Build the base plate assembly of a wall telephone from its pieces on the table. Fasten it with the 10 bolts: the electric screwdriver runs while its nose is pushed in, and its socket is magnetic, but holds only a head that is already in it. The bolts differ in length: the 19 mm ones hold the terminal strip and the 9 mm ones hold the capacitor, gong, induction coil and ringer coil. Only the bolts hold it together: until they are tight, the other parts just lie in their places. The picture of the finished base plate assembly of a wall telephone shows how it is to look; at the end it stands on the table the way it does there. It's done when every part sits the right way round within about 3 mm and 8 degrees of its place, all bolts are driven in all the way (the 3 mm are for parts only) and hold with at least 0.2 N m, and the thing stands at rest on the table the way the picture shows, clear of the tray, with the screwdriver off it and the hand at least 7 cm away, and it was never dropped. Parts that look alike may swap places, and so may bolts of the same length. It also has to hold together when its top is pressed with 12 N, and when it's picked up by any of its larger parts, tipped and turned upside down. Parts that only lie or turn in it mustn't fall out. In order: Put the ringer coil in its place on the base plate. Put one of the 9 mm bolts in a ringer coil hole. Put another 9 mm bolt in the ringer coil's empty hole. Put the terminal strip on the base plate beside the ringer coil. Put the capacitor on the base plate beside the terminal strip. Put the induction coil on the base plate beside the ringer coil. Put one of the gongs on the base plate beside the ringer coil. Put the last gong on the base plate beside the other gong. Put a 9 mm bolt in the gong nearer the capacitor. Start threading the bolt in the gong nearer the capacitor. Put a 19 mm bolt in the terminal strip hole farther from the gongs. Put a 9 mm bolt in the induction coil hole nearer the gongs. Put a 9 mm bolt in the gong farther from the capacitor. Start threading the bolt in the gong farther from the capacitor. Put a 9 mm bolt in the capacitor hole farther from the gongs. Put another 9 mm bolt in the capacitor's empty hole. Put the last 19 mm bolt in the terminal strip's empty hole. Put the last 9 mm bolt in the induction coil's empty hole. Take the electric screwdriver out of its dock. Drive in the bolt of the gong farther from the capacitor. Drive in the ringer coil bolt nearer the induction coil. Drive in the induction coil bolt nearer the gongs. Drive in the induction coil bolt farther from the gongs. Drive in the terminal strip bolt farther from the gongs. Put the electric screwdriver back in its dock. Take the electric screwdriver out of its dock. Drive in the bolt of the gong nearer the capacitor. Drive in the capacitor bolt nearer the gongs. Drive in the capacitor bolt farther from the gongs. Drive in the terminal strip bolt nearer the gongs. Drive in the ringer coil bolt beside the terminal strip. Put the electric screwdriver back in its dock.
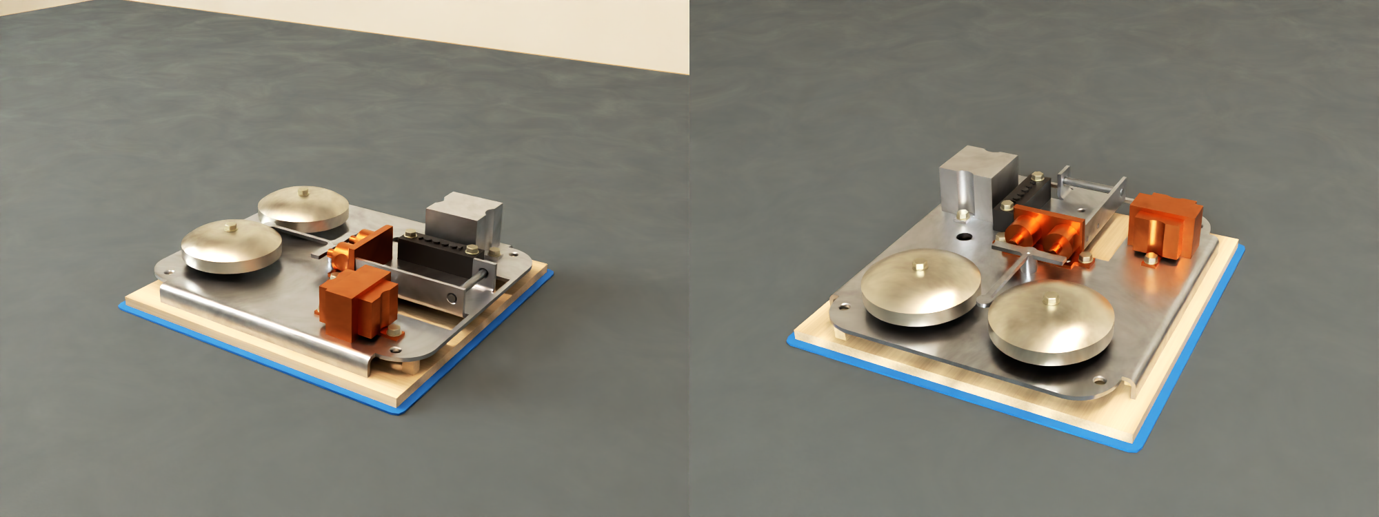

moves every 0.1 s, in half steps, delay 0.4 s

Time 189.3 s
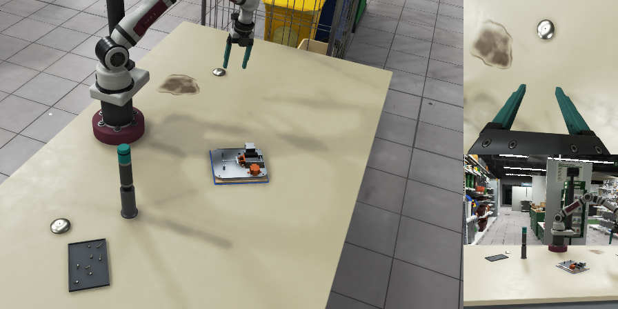C540 R519740662487599501595512529063

R469558568503498492500
R478562549504498494500
R487562530
R496556515
R502546505
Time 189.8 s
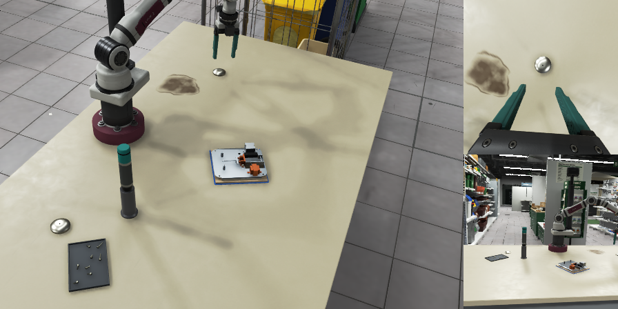C540 R510746687496600499595505532063

R503534503
R503522501
R501510502
hold
R500500500
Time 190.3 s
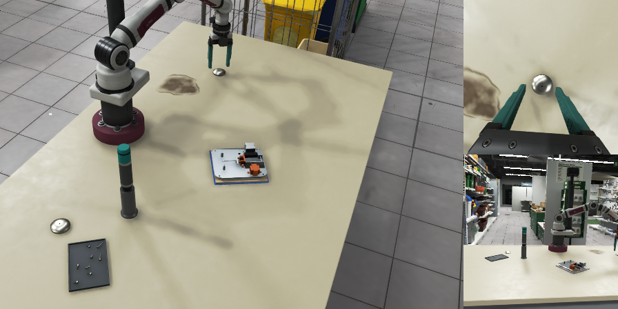C540 R506761694498600500595502532063

hold
hold
hold
hold
hold
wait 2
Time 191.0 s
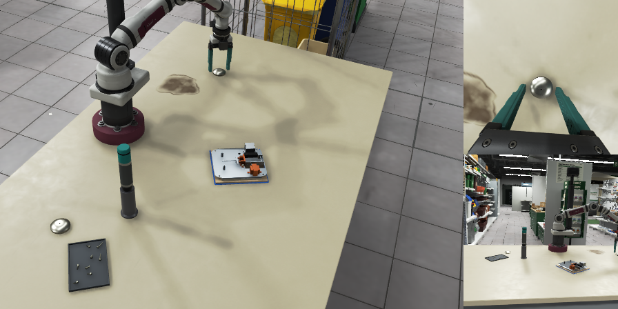C540 R507764694498600501595501532063

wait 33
R500506500
R500510500
R502510499
R502510499
R501508502
R501504502
hold
R500500500499500498460
R500500500499500498460
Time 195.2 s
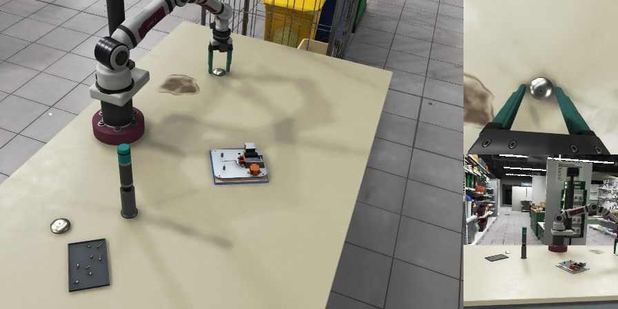C540 R507767694498600501595502532063

R500500500500500500460
R500500500500500500460
R500500500500500500490
R500500500500500500490
R500500500500500500490
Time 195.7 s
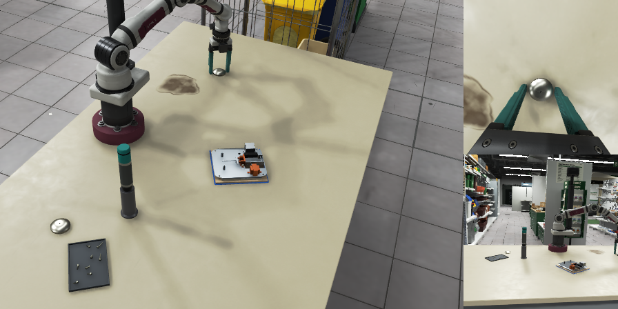C540 R507767694499600500595501532052

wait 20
R500498500
R502486499
R501468497
R501448497
R503434492
R510430469499500503500
R516434443
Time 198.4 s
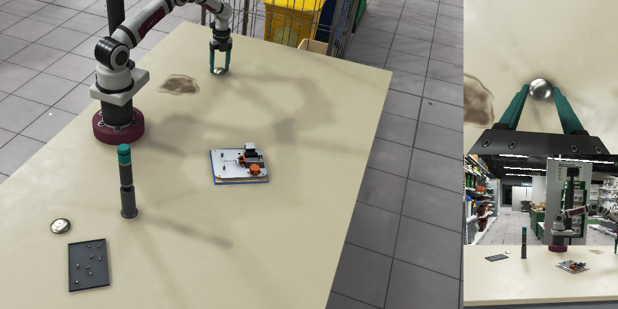C540 R507765694499600500595501533051

R519444424497500503500
R521458414
R521470405
R519480400
R514486398496498502500
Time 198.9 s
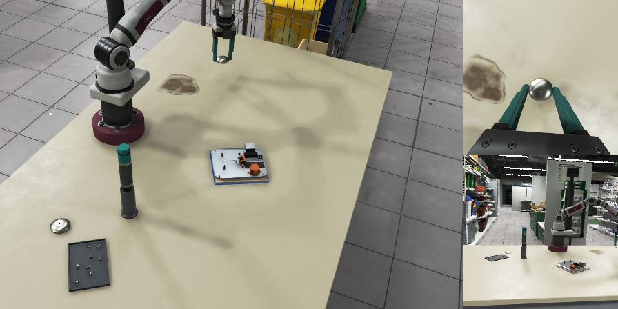C540 R510747686498600501595501533051

R507490398
R501492394
R500492391
R504494391498500501500
R506498390
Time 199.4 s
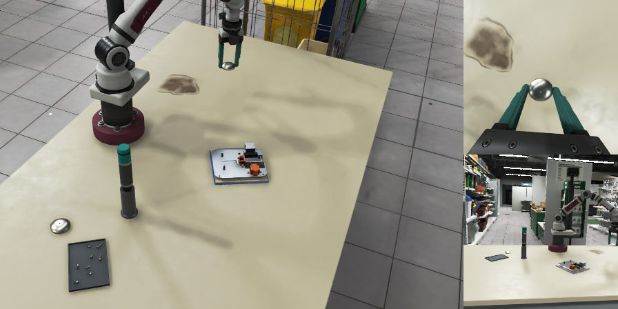C540 R515741659497600501594502533051

R503498389
R502494390
R500496393
R500498393
R500494393
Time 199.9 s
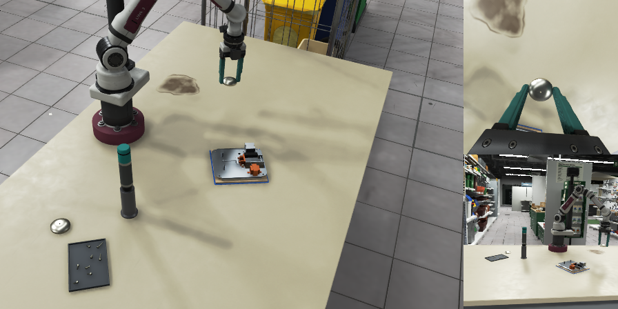C540 R516739630497600502594502533051

R500492391
R495494391
R491500390
R487506392
R484514395
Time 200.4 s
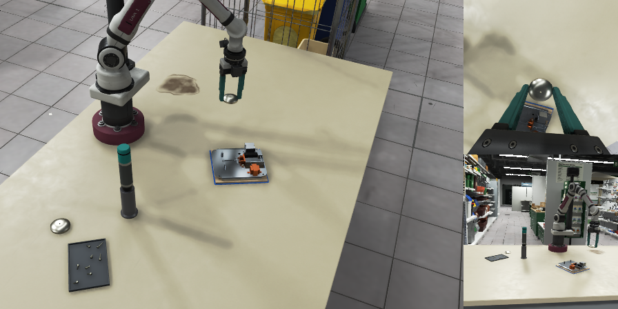C540 R516737601497600502594502533051

R485530402497500499500
R486544410
R489560435
R495570463
R497564484497502497500
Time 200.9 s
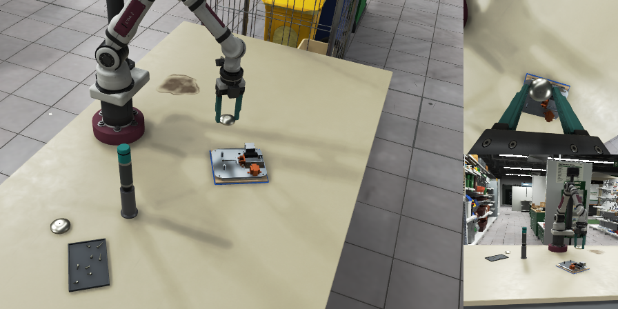C540 R513739572498600502594502533051

R499552494
R499538498
R498526501
R499514503
R501504502
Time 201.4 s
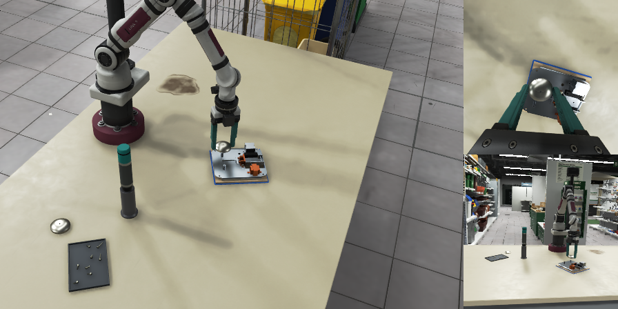C540 R511755560499600501595501532051

hold
hold
hold
hold
hold
hold
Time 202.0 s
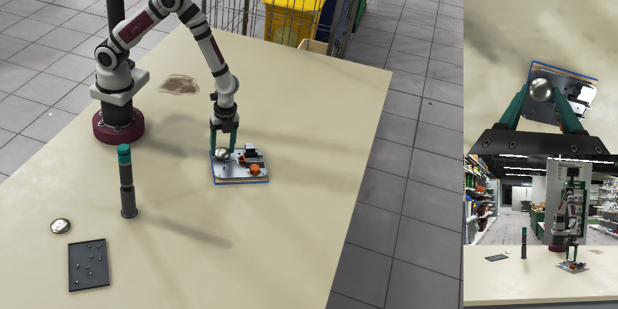C540 R511760560499600500595501532051

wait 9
R500502500
R500506500
R500508500
R501506502
R501504502
R500504500
hold
hold
hold
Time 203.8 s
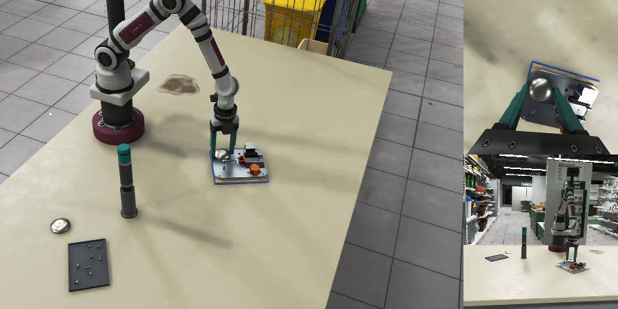C540 R511762560499600500595501532051

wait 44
R500500500500500500514
R500500500500500500507
hold
hold
hold
hold
R500496500
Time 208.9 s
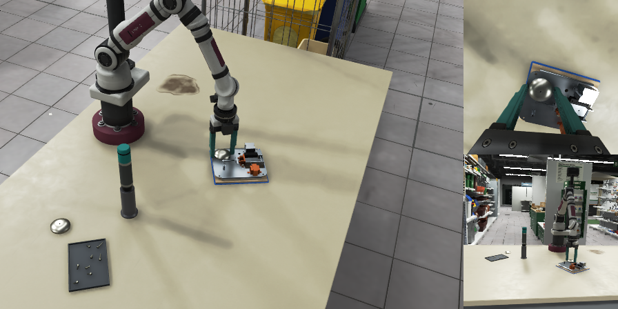C540 R511762560499600500595501532062

R500482500
R500466500
R500450500
R494436496
R477428484
R461428471501500502505
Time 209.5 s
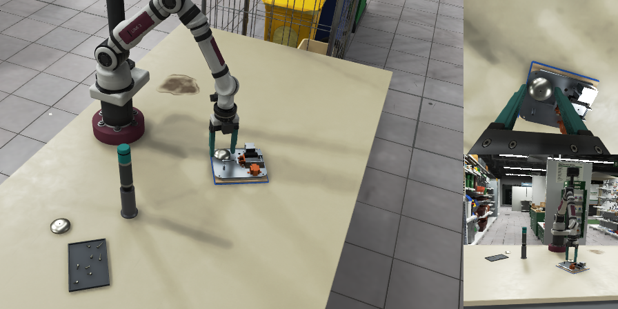C540 R511760560499600500595501532058

R444438462
R431452452
R426464446
R422472443500500504500
R419480446
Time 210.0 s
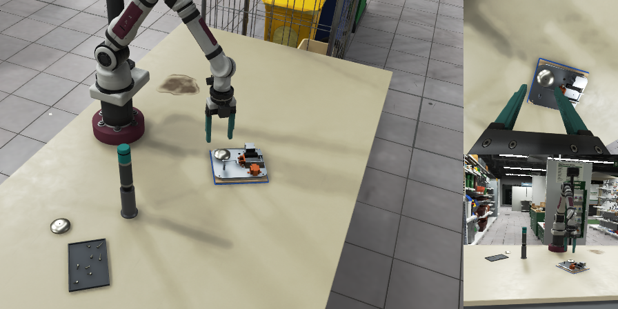C540 R506743557500600501595500532058

R416484448
R407490449
R402492452
R404492451
R405492448
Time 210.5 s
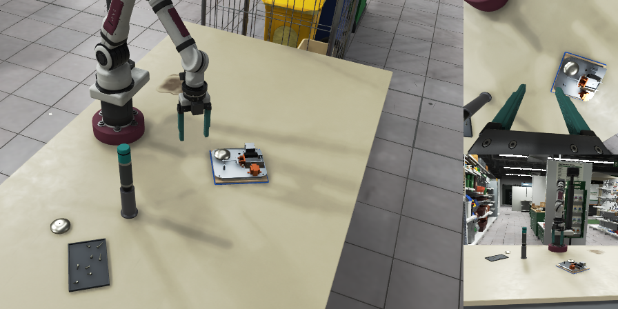C540 R486733543499600501595500533063

R404496451
R406498450
R409496448
R412494445
R413498442
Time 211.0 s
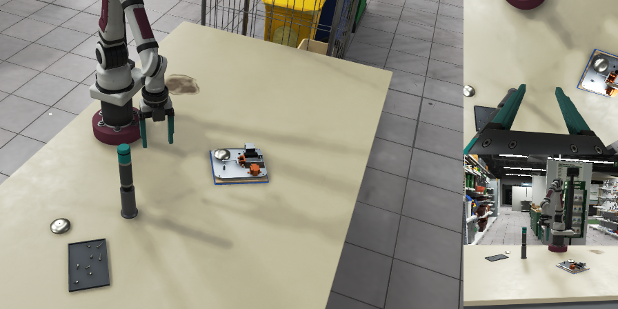C540 R461730529500600501595500533063

R414504440
R417512441
R420518439
R425524435
R431534434
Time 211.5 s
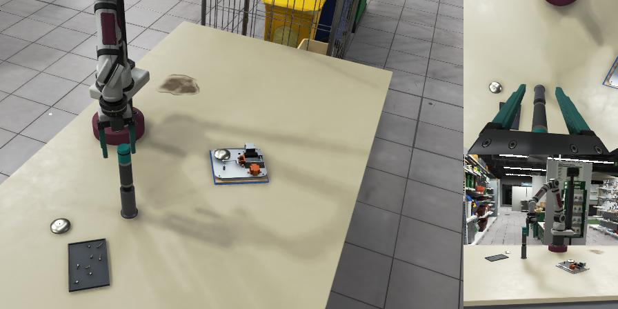C540 R437729514500600501595500533063

R440546435
R446558438
R447566445
R451572454
R465572470
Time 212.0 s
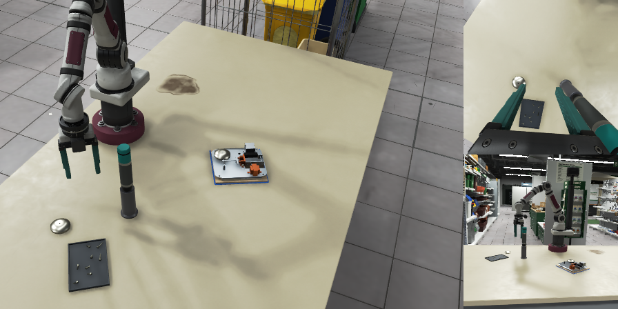C540 R416735497499600502595500533063

R481568482
R491558491
R498548496
R499534498
R500522500
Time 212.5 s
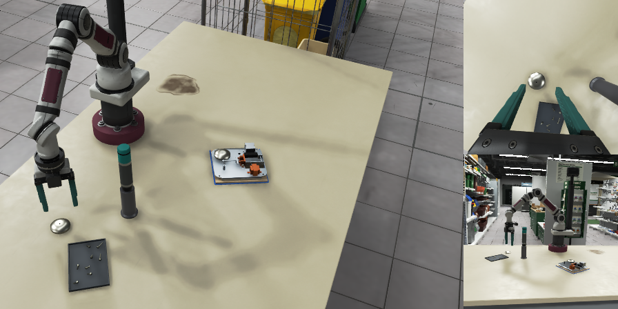C540 R404752484499600502595500533063

R498510501
hold
R500500500
hold
hold
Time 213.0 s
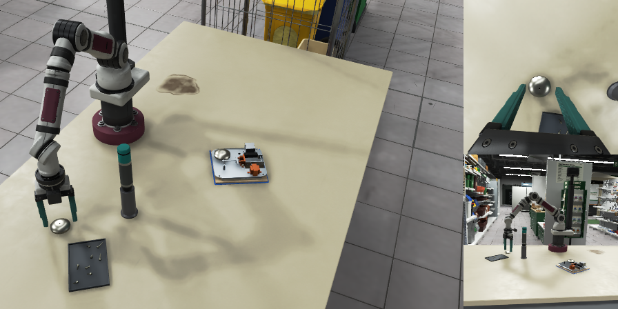C540 R403764483498600501595501533063

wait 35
R499502498
R498508496
R497514497
R497514499
R499510498
R499506498
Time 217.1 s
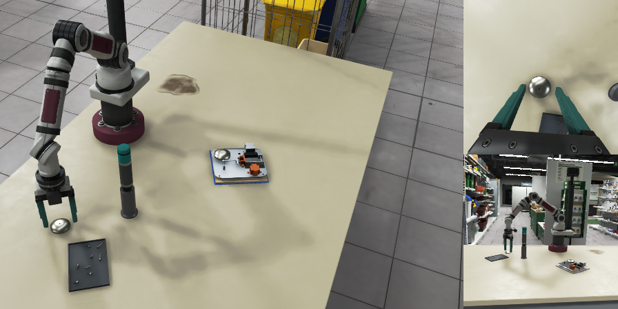C540 R403764483498600501595501532063

hold
R500502500
R500502500500500500460
R500500500500500500460
R500500500500500500460
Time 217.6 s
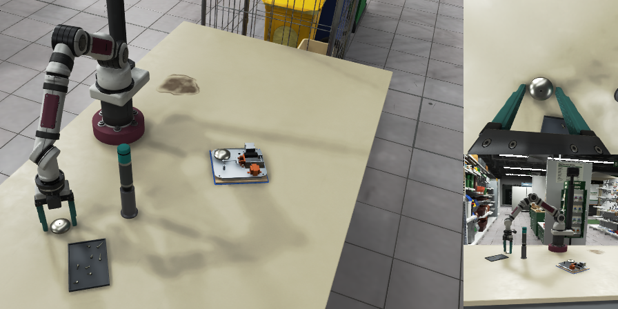C540 R402767482498600501595501532063

R500500500500500500490
R500500500500500500490
R500500500500500500490
hold
hold
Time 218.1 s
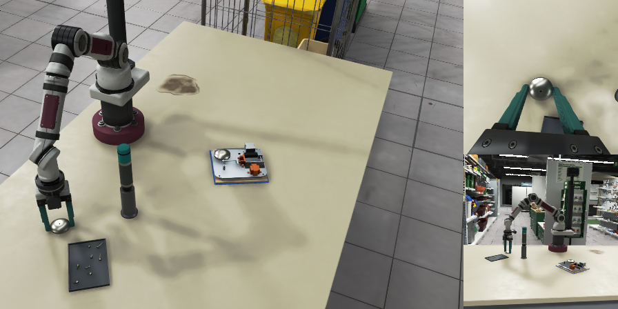C540 R402767482498600501595501532051

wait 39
R500494500
R500480500
R500462500
R503444501
R512430508
R526420519
R539418533
R549424546
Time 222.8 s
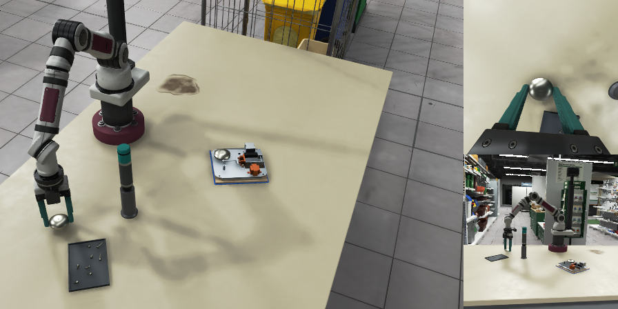C540 R402761482498600500595501532051

R553430555
R558438562
R564446566
R574458563
R584470561
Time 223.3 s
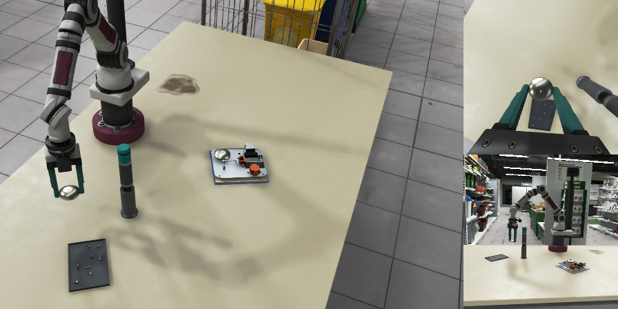C540 R412740490498600499595502532051

R590482559
R593490557
R594496550
R595502541
R599506535
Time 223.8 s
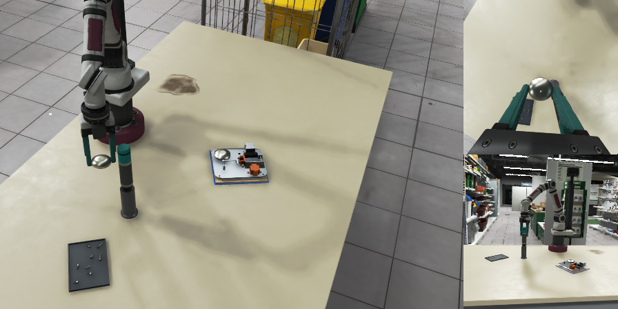C540 R431728507497600500595503532051

R600508532
R600512534
R601514536
R604512537
R605512539
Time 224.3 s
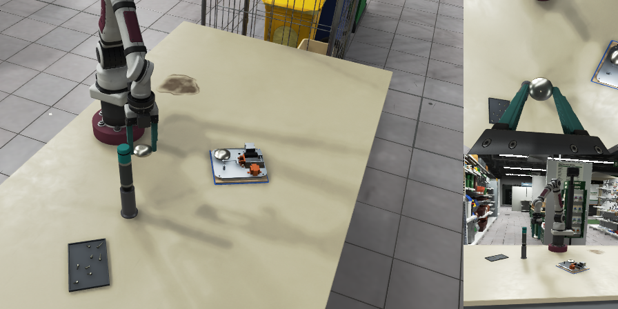C540 R457728519497600500595503532051

R600520543
R595528547
R593532546
R589540544
R581554540
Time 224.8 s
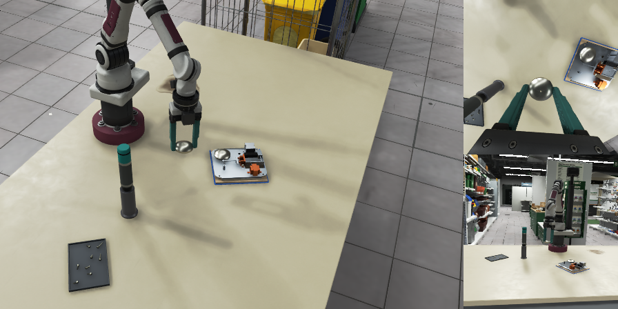C540 R485731529497600500595503532051

R566564536
R545568524
R525566513
R512560508
R504548505
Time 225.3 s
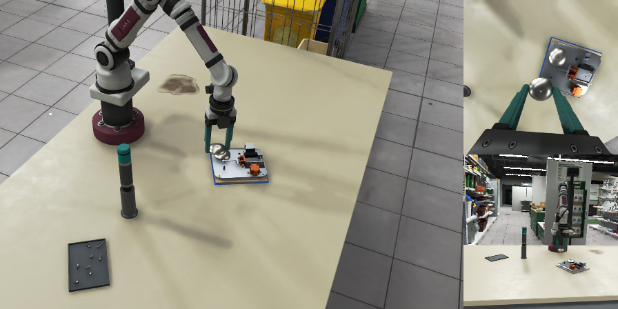C540 R508743541497600501595503532051

R501532502
R498518501
R498508501
R500502500
hold
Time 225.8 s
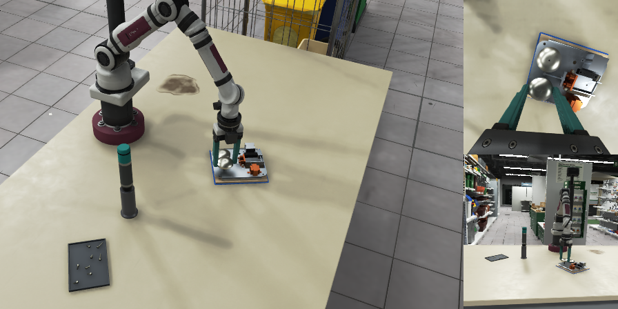C540 R513759544498600501595502532051

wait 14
R500504500
R500508500
R500508500
R502506499
R501506497
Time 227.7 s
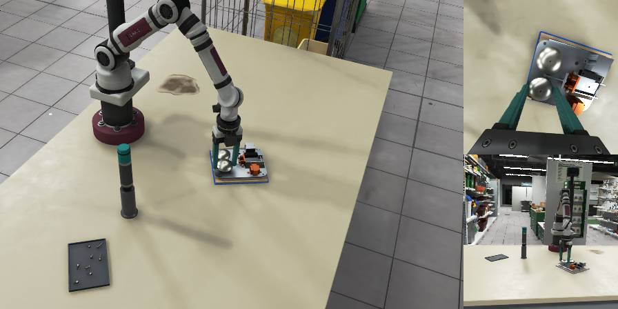C540 R513760544498600501595502532051

R499504498
hold
R500502500
hold
hold
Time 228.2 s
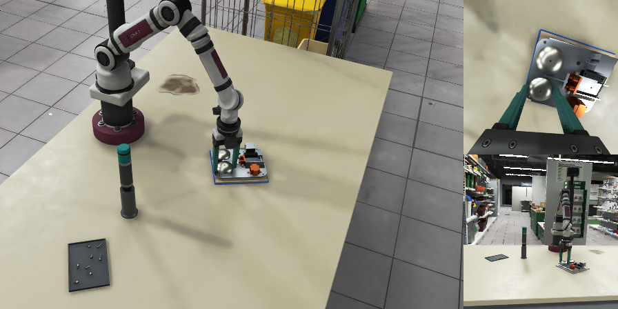C540 R513762544498600501595502532051

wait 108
R500502500500500500514
R500502500500500500507
hold
hold
R500494500
R500480500
R500464500
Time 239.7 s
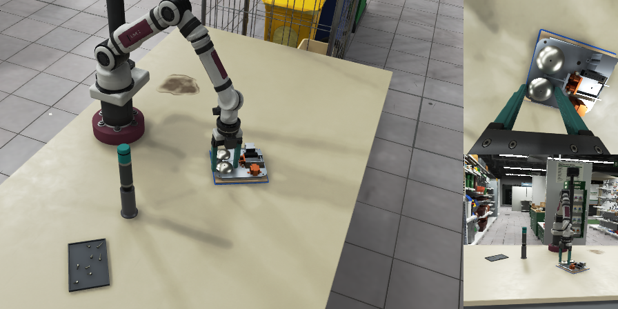C540 R513762544498600501595502532059

R502450499
R500440496501504502500
R490434483501518502500
R481440471503528503500
R476456467504534505500
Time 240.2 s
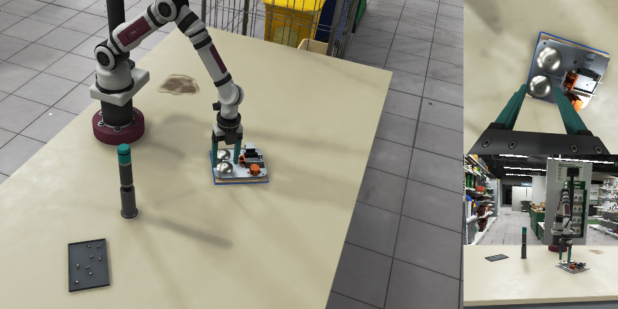C540 R513757544498600501595501532058

R475472463504536505460
R472486456502536504460
R471494449500536504460
R471502449501536506473
R470506448500536504500
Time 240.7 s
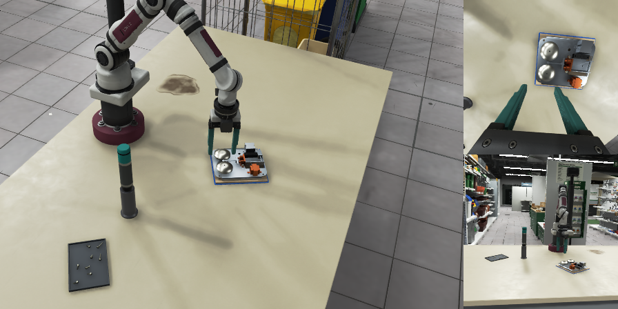C540 R509742538497600504599503511058

R468510447498536505500
R465514446498536505500
R462516445498536505500
R458518444498536505500
R456518445497536503500
